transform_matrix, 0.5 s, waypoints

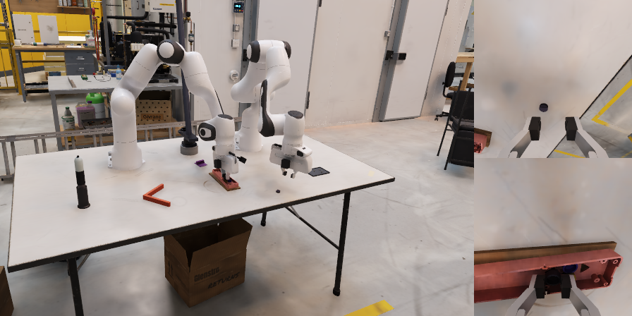R 426 18 33, 13 -2 -99, 99 0 13, 18. L 613 244 82, 0 0 -100, 91 41 0, 30. Camera 1811 -701 746, -81 45 -37, 47 88 5
right matrix: -0.001 0.991 0.135 0.426 1.000 0.003 -0.016 0.018 -0.016 0.135 -0.991 0.033; gripper: 0.018
left matrix: -0.411 0.912 -0.003 0.613 0.912 0.411 0.001 0.244 0.002 -0.002 -1.000 0.082; gripper: 0.030

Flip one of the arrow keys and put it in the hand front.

right matrix: -0.001 0.991 0.134 0.425 1.000 0.003 -0.015 0.018 -0.015 0.134 -0.991 0.029; gripper: 0.000
left matrix: -0.411 0.911 -0.002 0.613 0.911 0.411 0.001 0.244 0.001 -0.002 -1.000 0.082
